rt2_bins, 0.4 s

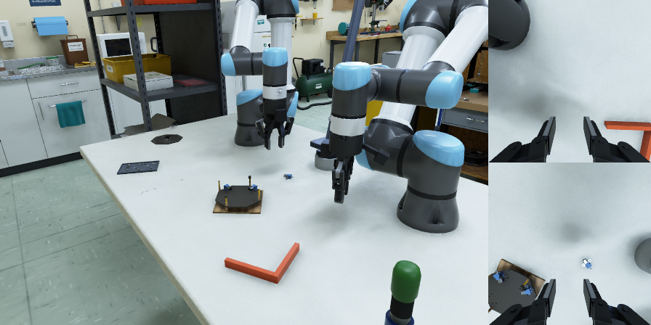R 226 -32 899, 2 -1 -100, -98 20 -2, 40. L 305 333 890, 1 -2 -100, 87 50 0, 41. Camera 917 860 1295, -50 -78 -38, -83 55 -5

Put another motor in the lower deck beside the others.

0 97 156 113 128 129 150 134 108 196 127 128 128 148 134
